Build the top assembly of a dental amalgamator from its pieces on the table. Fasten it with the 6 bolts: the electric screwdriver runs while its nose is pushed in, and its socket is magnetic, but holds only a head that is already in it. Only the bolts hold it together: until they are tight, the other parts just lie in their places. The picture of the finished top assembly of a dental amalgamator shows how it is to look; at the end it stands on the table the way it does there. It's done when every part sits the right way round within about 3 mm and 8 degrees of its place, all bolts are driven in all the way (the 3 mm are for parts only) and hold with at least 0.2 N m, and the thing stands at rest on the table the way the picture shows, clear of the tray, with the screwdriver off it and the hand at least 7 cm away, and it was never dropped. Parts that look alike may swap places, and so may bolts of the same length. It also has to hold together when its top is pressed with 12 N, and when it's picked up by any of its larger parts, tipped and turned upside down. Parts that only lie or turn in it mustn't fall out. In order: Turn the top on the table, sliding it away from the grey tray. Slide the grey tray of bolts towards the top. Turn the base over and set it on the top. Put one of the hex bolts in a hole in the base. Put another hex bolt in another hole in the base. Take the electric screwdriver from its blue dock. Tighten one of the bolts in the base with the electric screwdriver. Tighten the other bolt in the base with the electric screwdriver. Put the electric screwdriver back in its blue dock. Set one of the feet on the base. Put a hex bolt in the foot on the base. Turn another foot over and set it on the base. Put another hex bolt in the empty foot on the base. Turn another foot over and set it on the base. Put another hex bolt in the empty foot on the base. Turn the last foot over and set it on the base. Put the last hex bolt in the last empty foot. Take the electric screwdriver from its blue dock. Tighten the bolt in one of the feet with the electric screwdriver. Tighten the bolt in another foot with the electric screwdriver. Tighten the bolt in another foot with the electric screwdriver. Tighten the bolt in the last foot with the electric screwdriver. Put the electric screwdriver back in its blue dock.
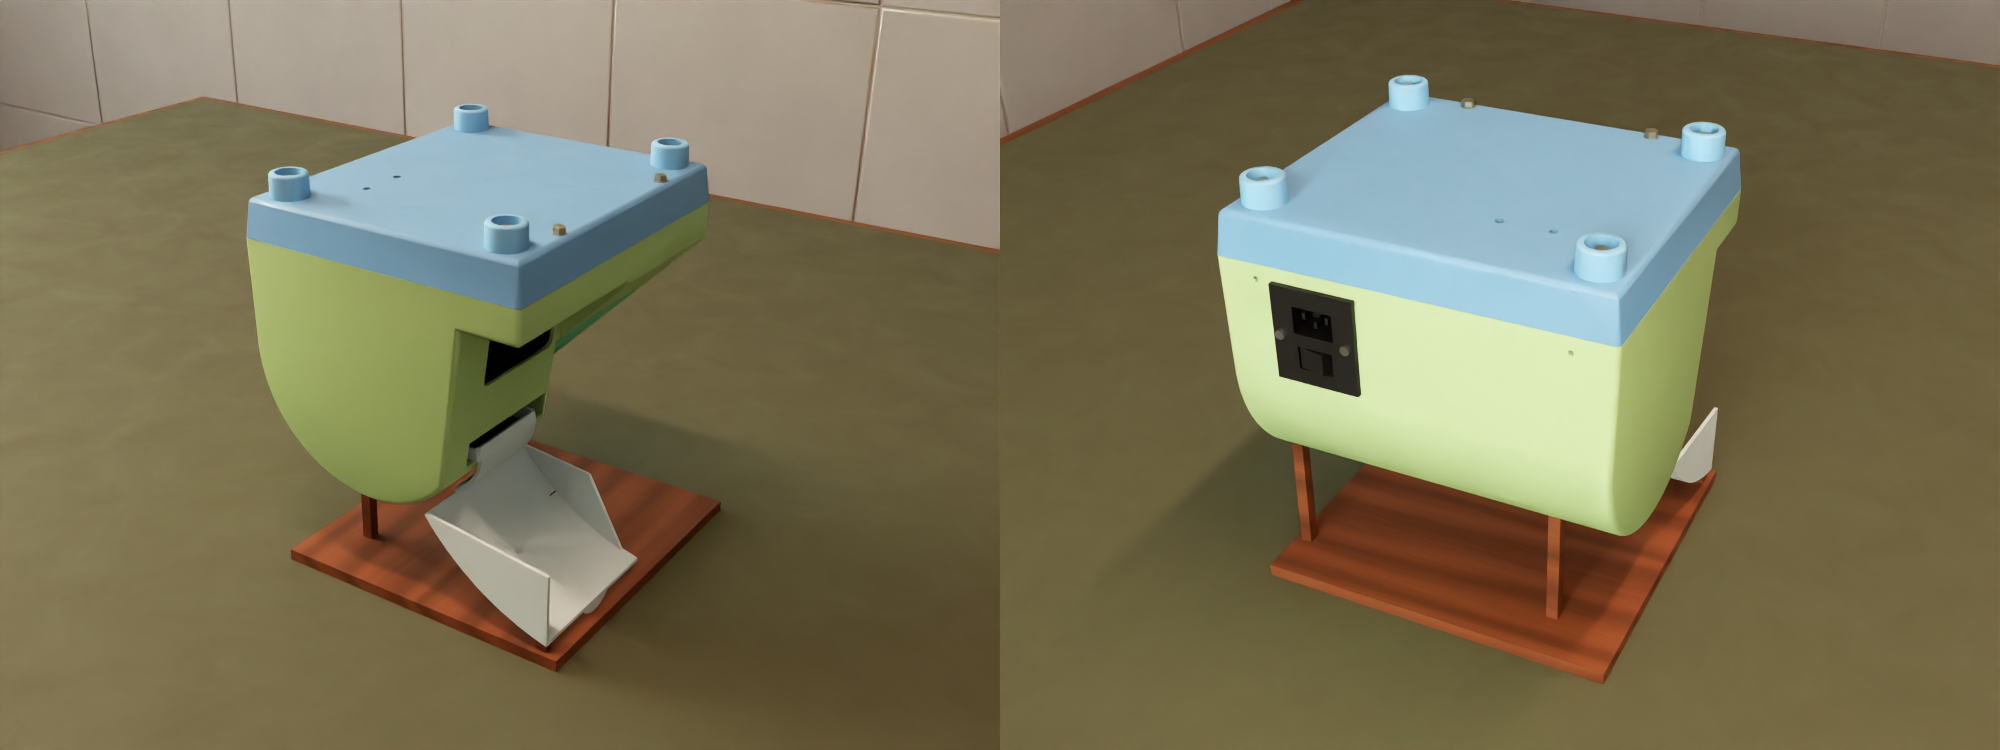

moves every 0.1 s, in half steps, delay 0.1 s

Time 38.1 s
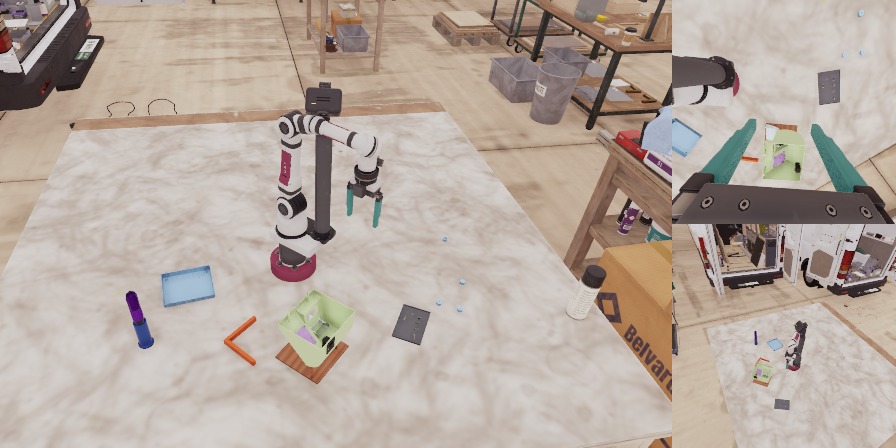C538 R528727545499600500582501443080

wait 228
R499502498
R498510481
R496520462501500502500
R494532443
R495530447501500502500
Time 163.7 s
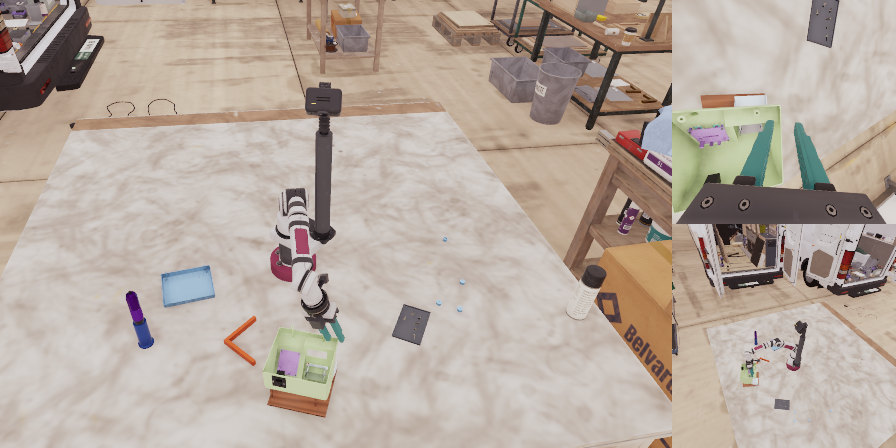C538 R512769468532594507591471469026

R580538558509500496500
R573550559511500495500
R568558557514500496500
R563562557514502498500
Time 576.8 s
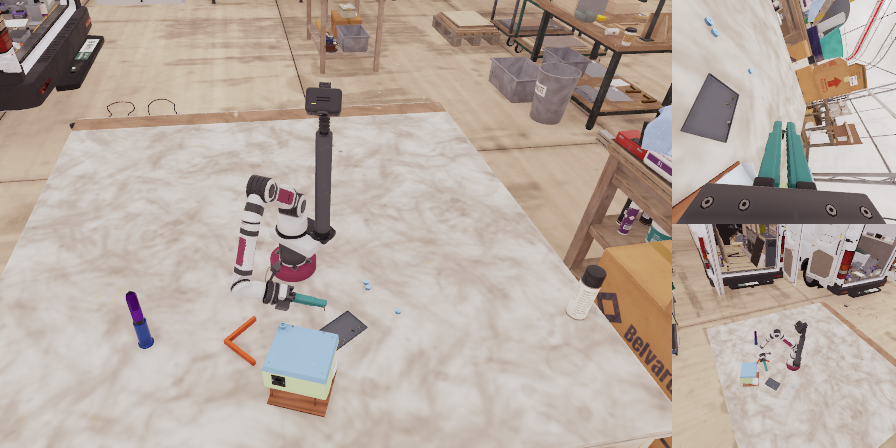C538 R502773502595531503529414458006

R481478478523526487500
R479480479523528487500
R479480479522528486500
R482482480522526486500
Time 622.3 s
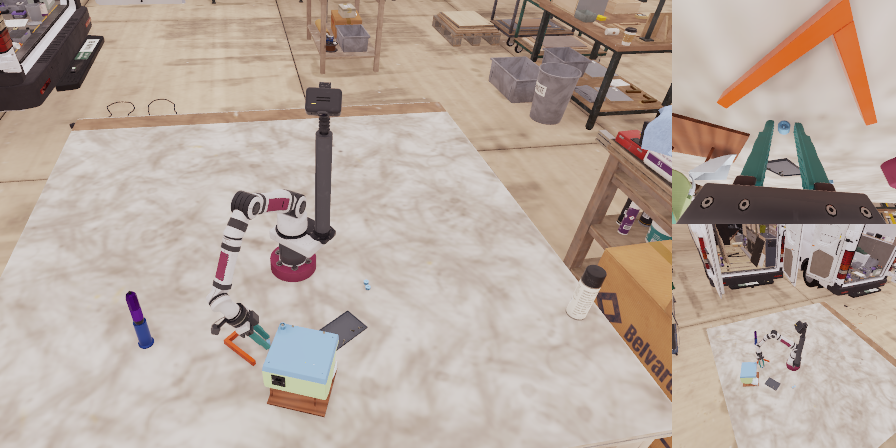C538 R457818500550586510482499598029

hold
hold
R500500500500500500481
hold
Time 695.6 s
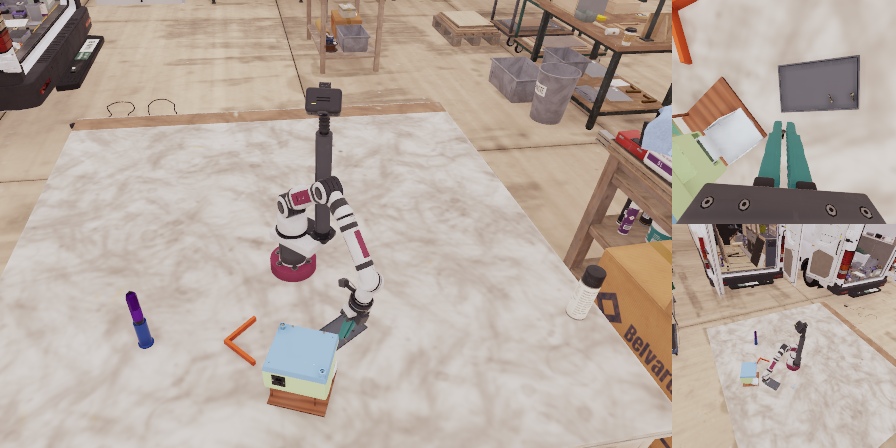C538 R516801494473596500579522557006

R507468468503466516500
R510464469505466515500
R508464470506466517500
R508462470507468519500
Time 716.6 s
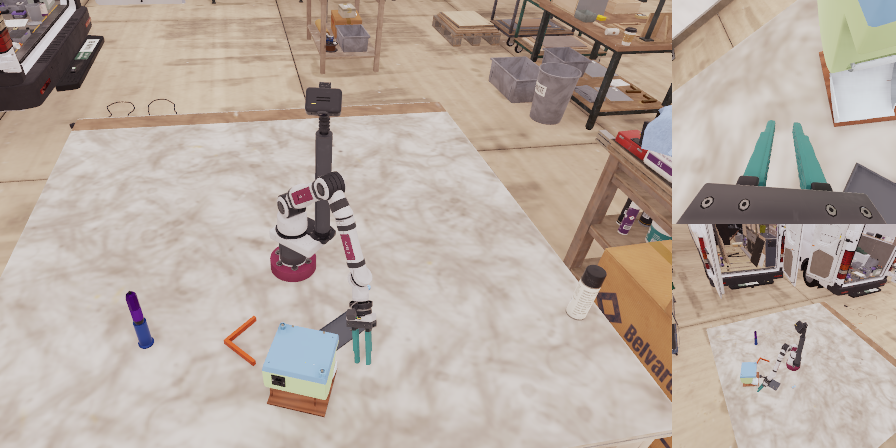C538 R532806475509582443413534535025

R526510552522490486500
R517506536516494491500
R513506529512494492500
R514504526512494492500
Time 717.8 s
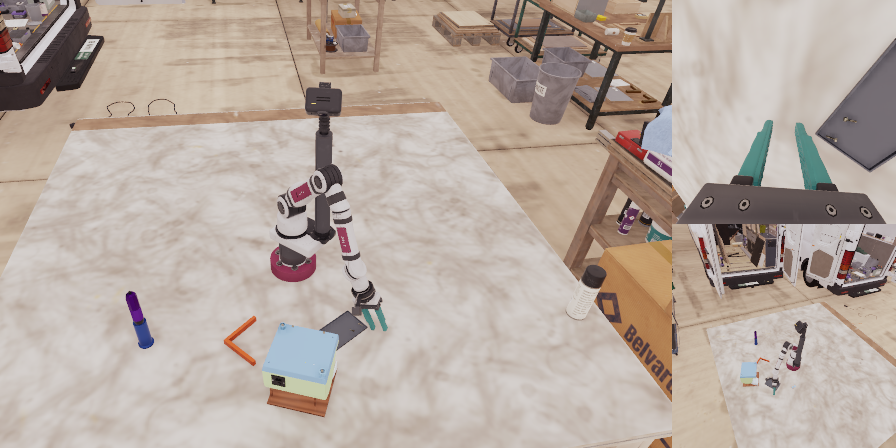C538 R547812514538592494415538538032

R510500588538490496500
R504498586539490498500
R501494583539490500500
R493490580538490500500
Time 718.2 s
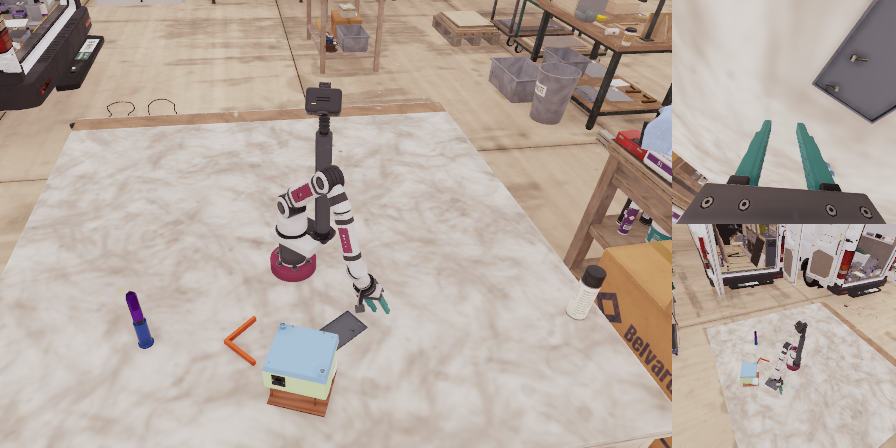C538 R549812533541589521414529541036

R487488577538488502500
R484486576539488504500
R482486572537488505500
R479486565536490506500
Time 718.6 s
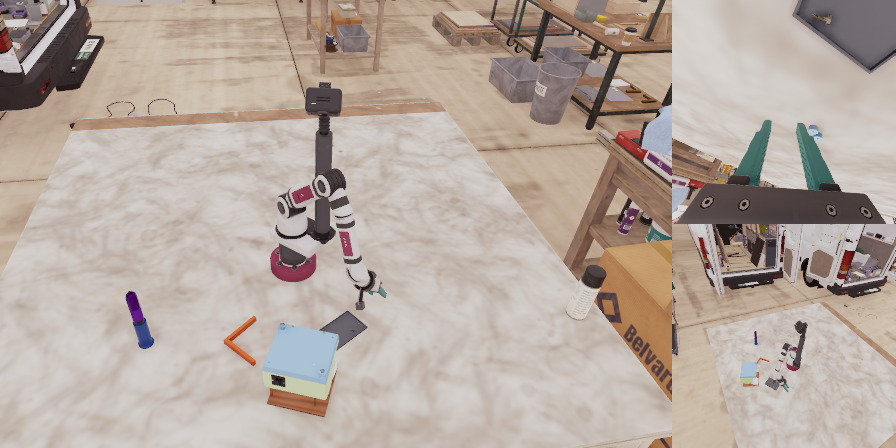C538 R547809549536580548410517541036

R478486557531490506500
R480492547527490505500
R485498533522492505500
R490506522515494504500
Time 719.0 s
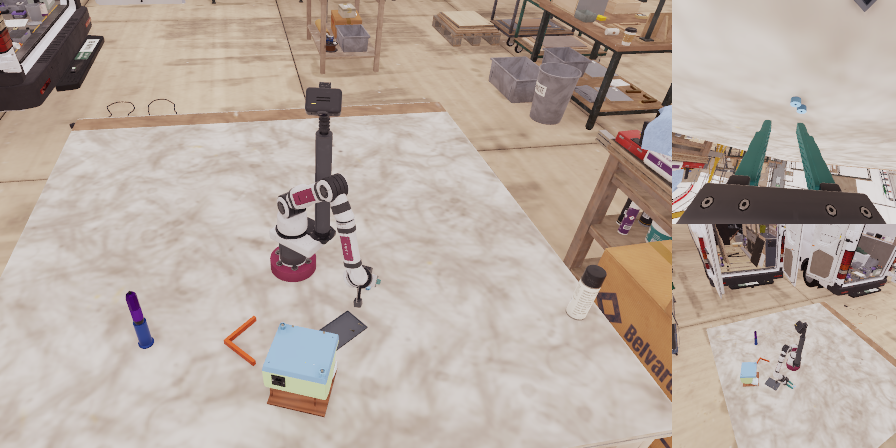C538 R543806562529568567407504537036

R492514512507496501500
R494512507504498500500
hold
hold
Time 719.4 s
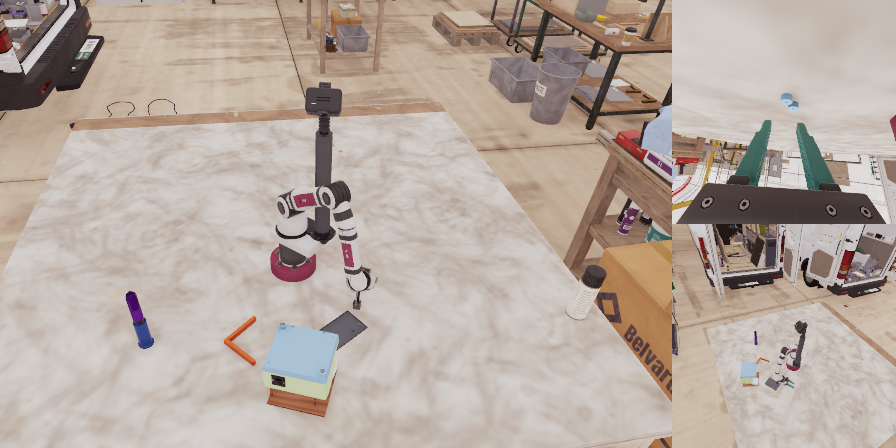C538 R541808565526563573406500534036

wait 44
R500500500500500500503
R500512500
R497530499500500500497
R497538499
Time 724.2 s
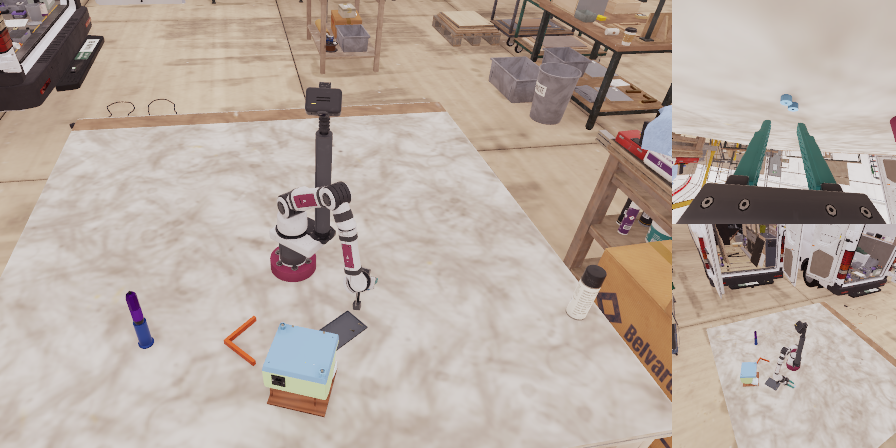C538 R541809565526563573406500534039

R499538498498500501493
R499530498
R499518498
R502510499
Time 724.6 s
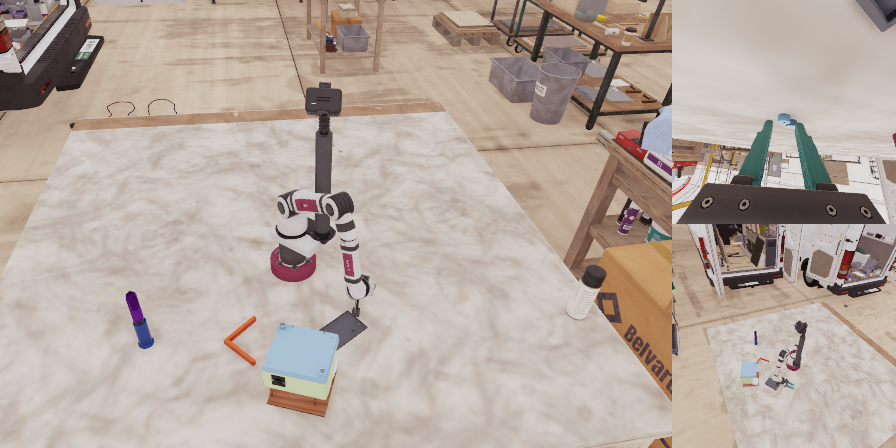C538 R540817565526563573406500533032

hold
R500500500
R498498501500500500478
hold
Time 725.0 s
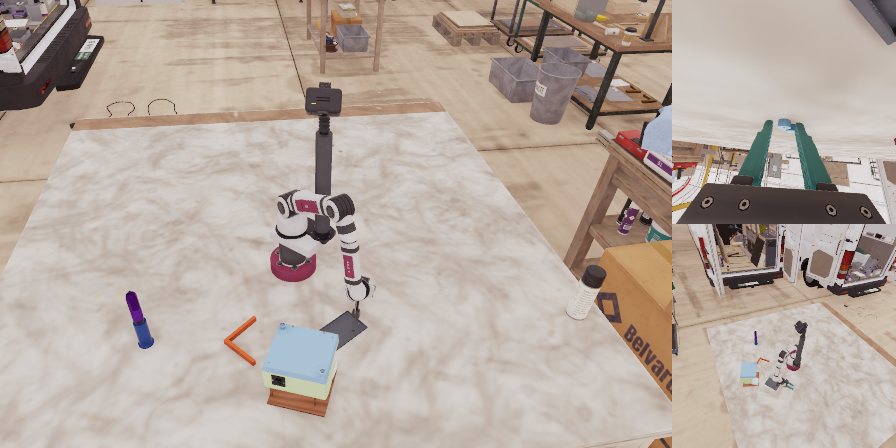C538 R540818565526564573406500534032

R500500500
hold
hold
hold
hold
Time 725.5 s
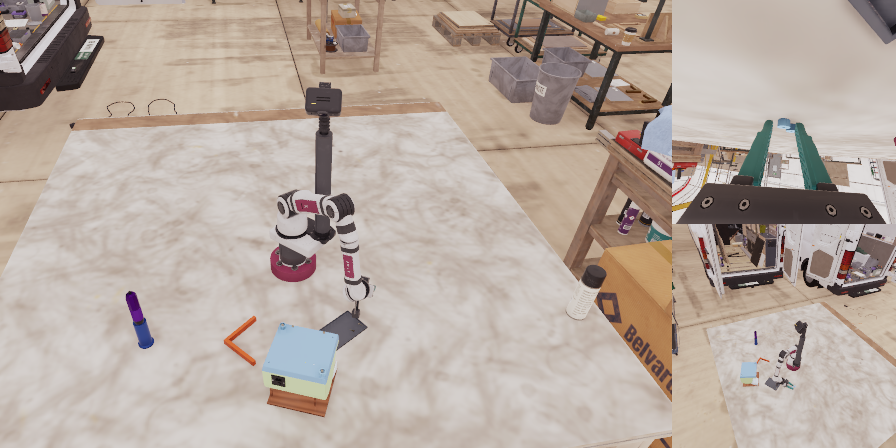C538 R540818565526564573406500534030

hold
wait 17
R499498498500502500500
R500488491500506500500
R498480481499514503500
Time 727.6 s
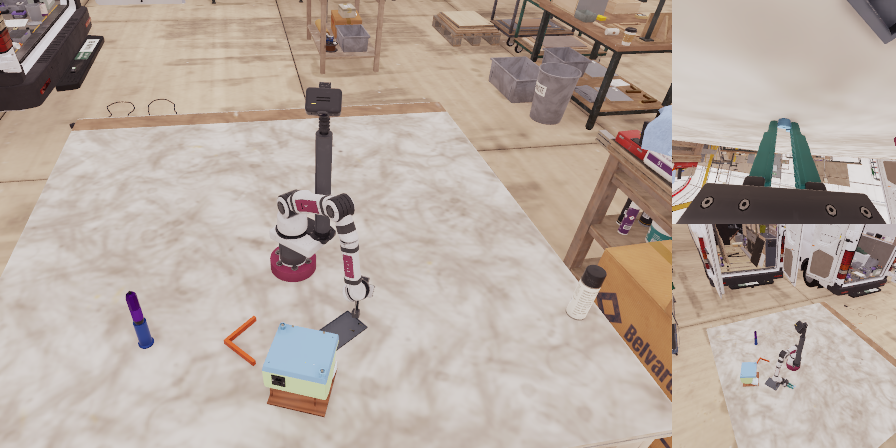C538 R540818565526564573406500534018

R496482467498522505500
R493488457499530507500
R495492450499534507500
R494494448498536505500
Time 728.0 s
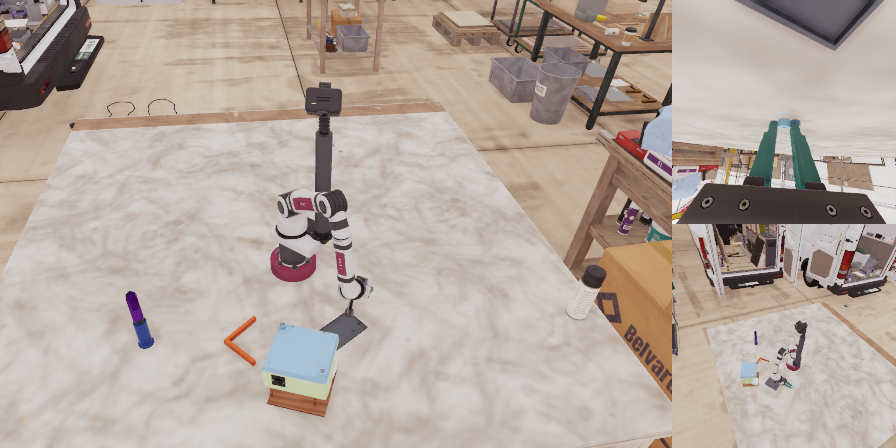C538 R539814558535565567413497549018

R494494448498538505500
R494494448500538504500
R493496451500536504500
R493498451500536504500
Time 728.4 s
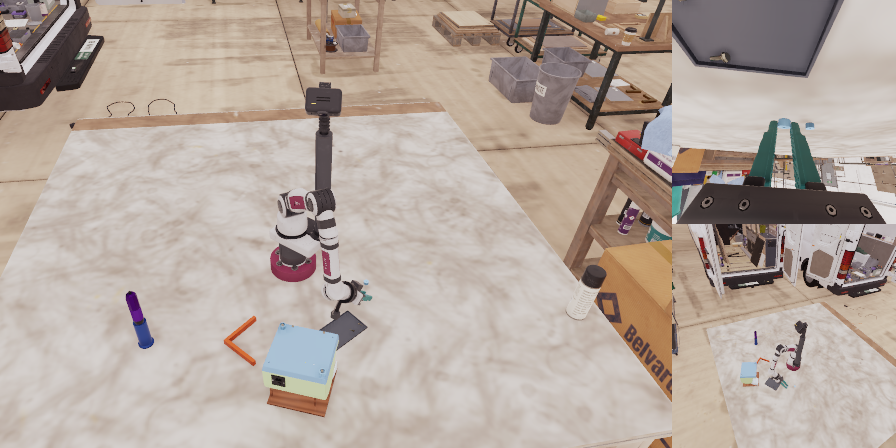C538 R538813547550567555430494571018

R492496449500536504500
R491496447499538503500
R491496447499538503500
R491498447498538501500
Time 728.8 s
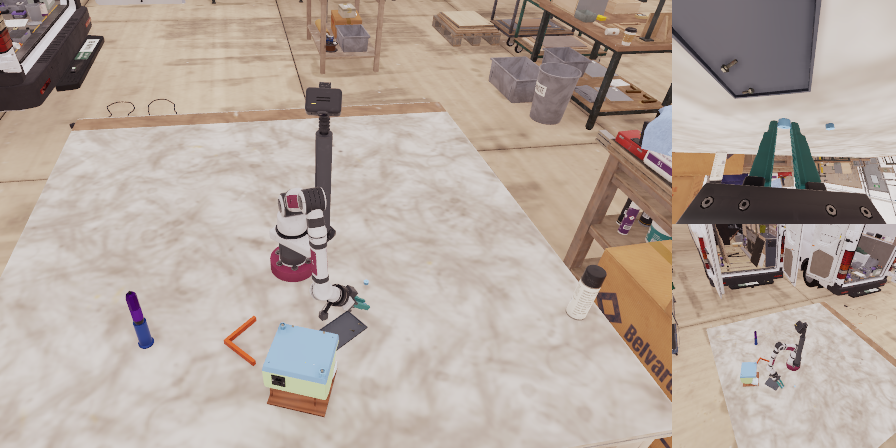C538 R536812536561569539452493587018

R491498447498538501500
R491498447498538501500
R491498447496538502500
R490498445496538500500
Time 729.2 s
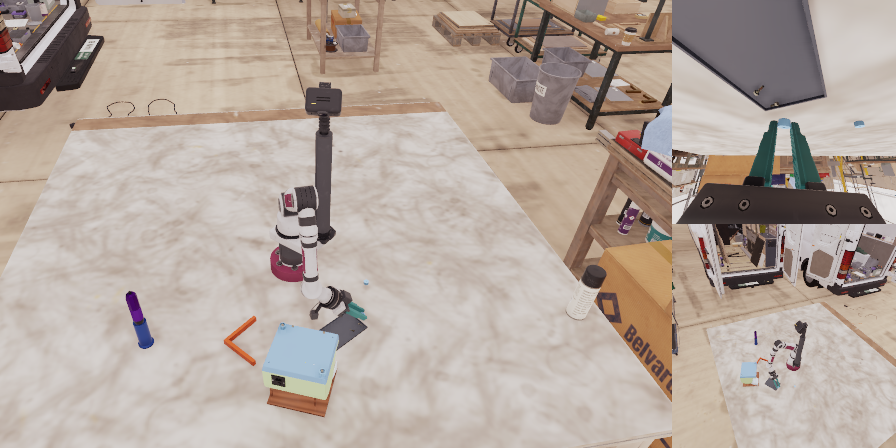C538 R534812524569569520479493597018

R488498444497536499500
R485500443497536499500
R484502446496538502500
R482502447495540503500
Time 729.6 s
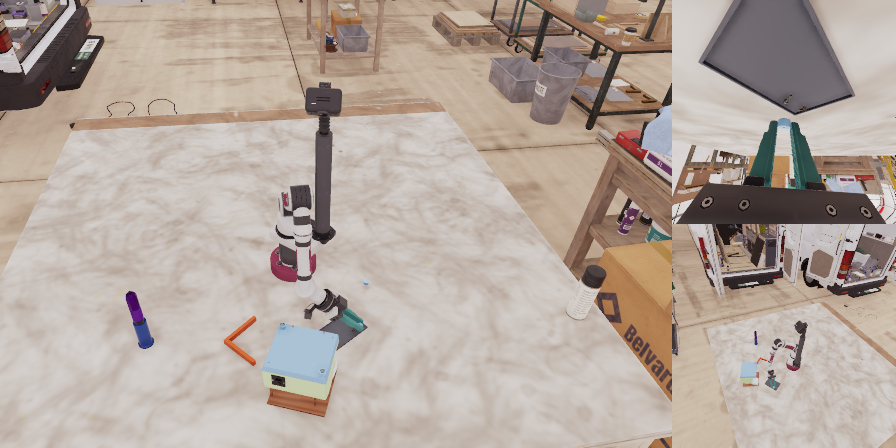C538 R531812512572569499506495600018

R481500449495538503500
R477500451497538503500
R475502454497538503500
R471504456497538503500
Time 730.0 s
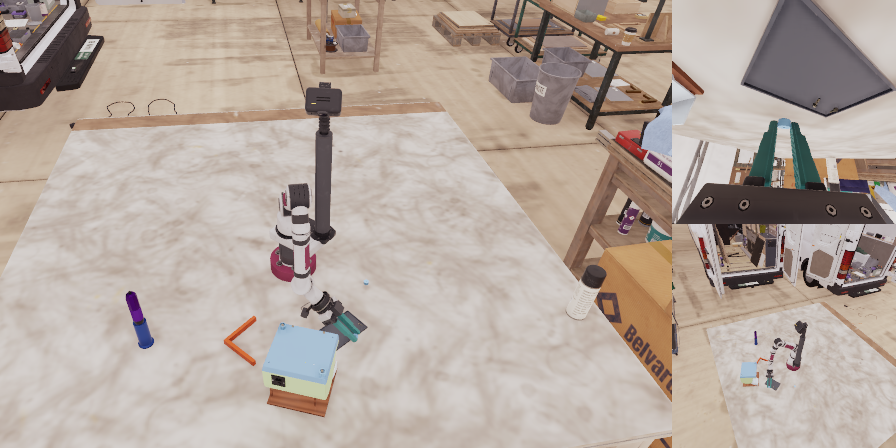C538 R527812501567570477534498594018

R470504459500538504500
R468504464501538506500
R469504470503538505500
R466506474504538505500
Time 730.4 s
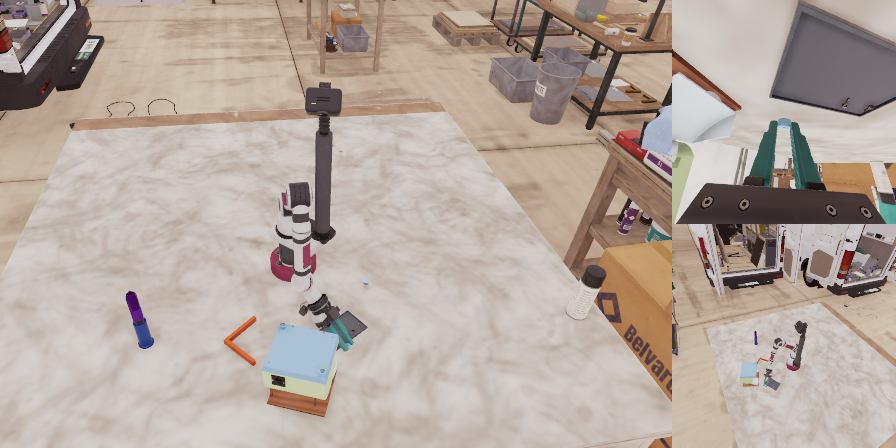C538 R520813493556572460559499581018

R464506479506536504500
R464502484506536504500
R466502489508538503500
R470502492510536502500
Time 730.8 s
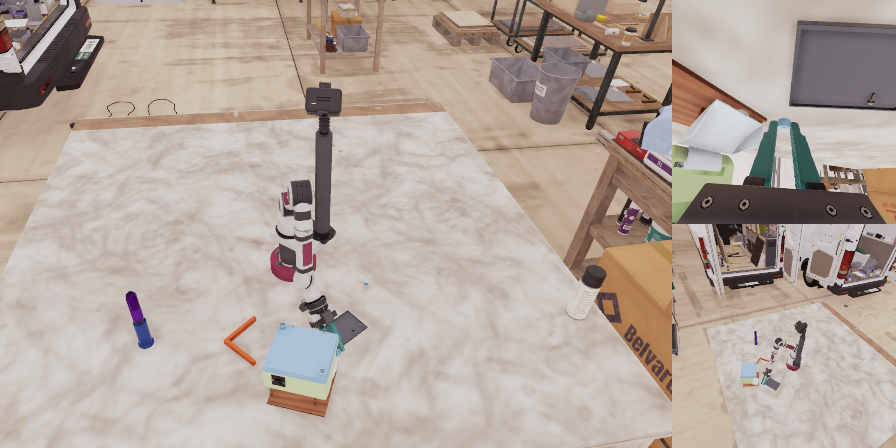C538 R513814488542576449579498562018

R471500494511536499500
R472500497512536497500
R474500501514536496500
R475500503514534496500
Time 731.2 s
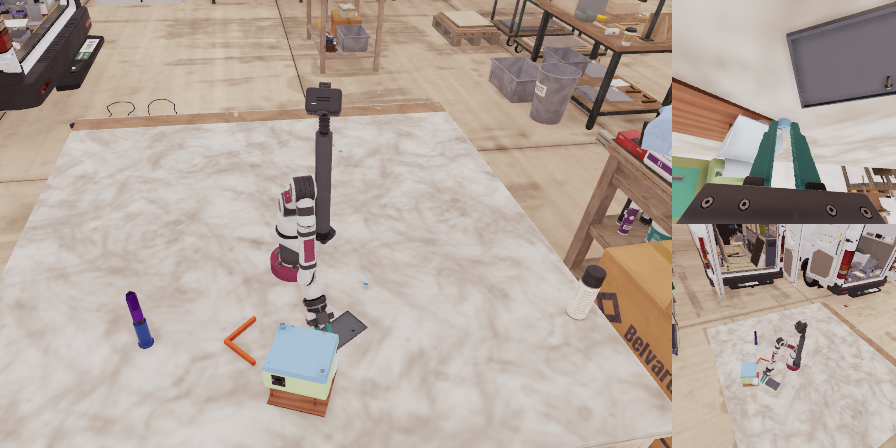C538 R506814487528580446592493538018

R477500506513534494500
R477500508513534494500
R477500508515534495500
R480500509517534494500
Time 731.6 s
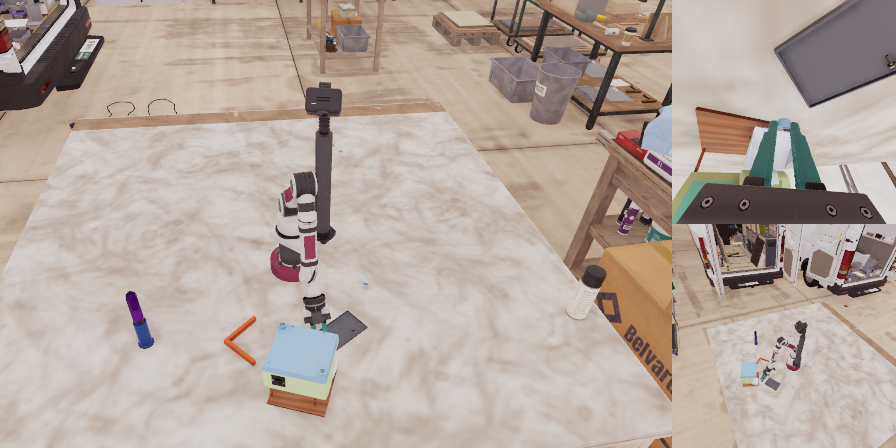C538 R501814488517584448598487512018

R479500512516532492500
R477502513518532492500
R477502513519532493500
R476500515522530494500
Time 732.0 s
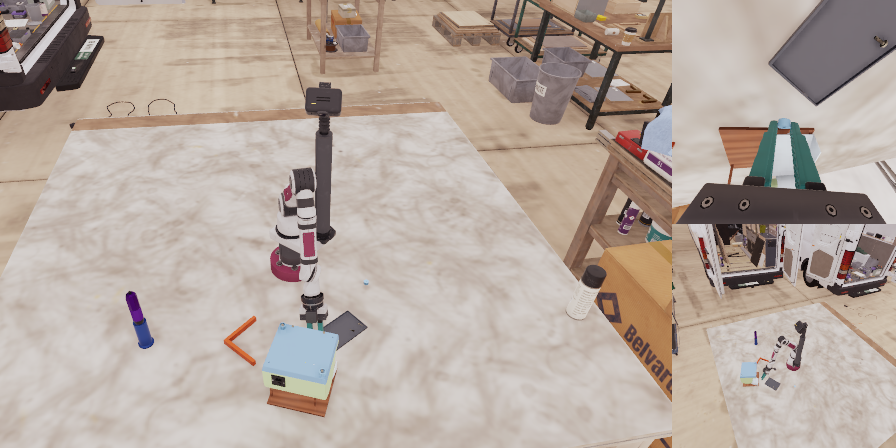C538 R496814491510589456597482485018

R475500518522530494500
R475500518523530494500
R474500516523528494500
R473502519523528494500
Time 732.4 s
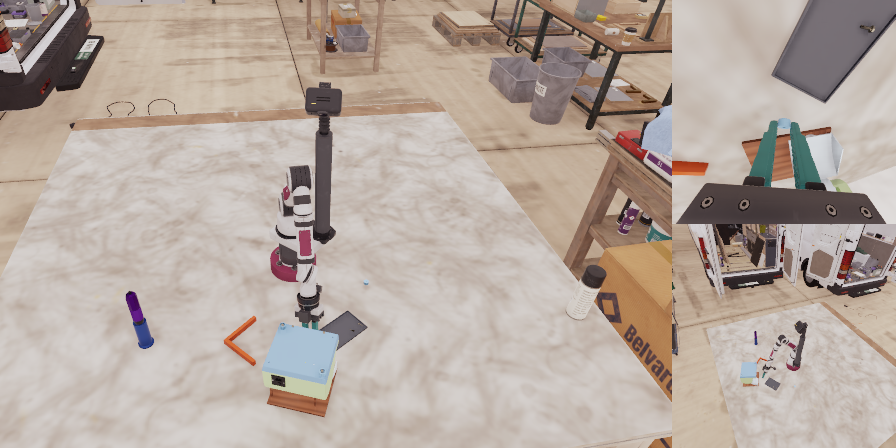C538 R492814494506595470590482460018

R473502519521530493500
R476500520523528492500
R481500520523528492500
R483502521522530490500
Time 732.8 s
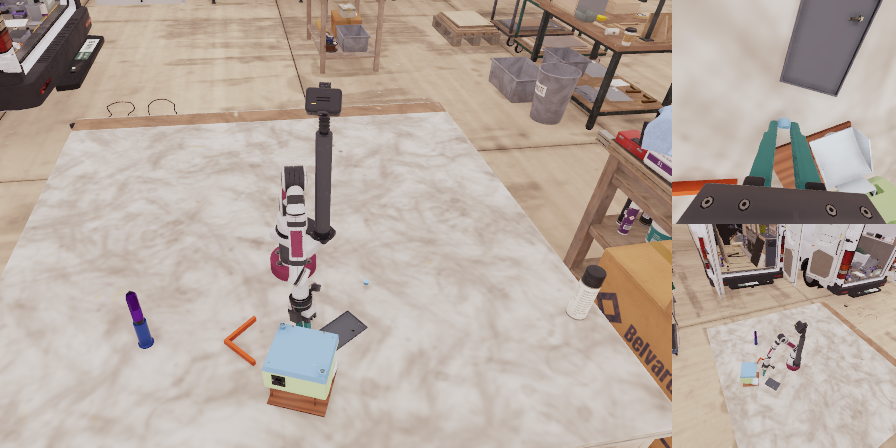C538 R486814498507599485578485440018

R485502520521530488500
R489502518518528487500
R491502515518528487500
R493502514517530485500
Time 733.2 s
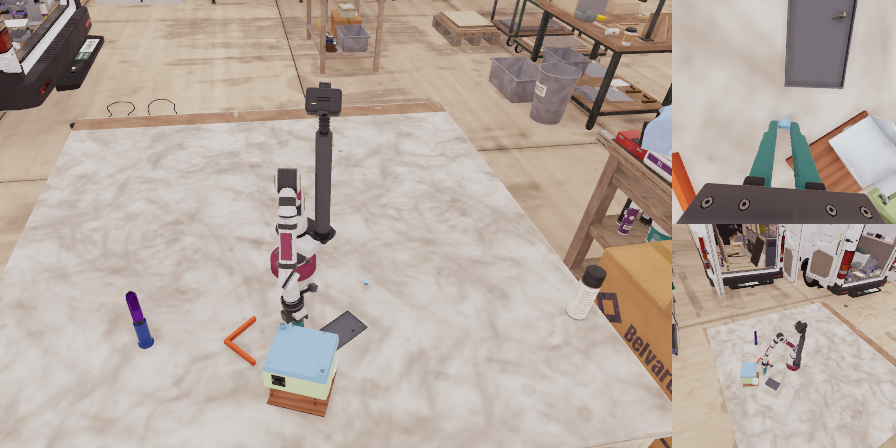C538 R483814503514599498562490422018

R496500511515530484500
R499500507512530483500
R502502504512530483500
R503502501512532483500
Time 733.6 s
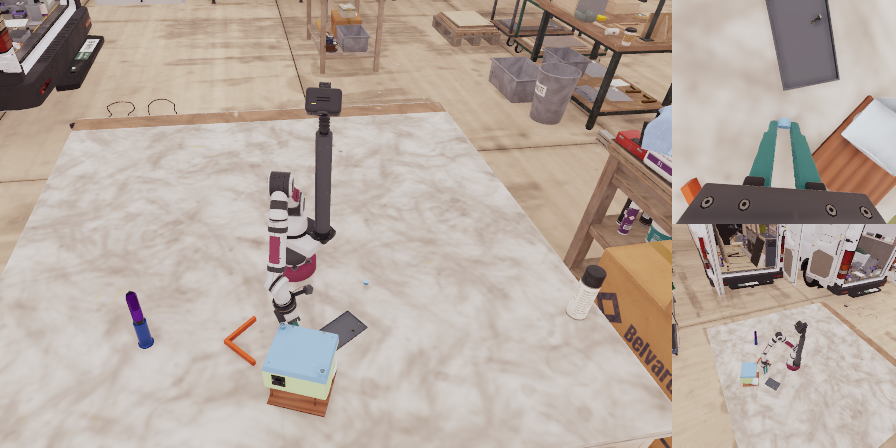C538 R483814505525597505541493409018

R503502497510532482500
R501502493509532481500
R499502489507530481500
R499504487505530482500
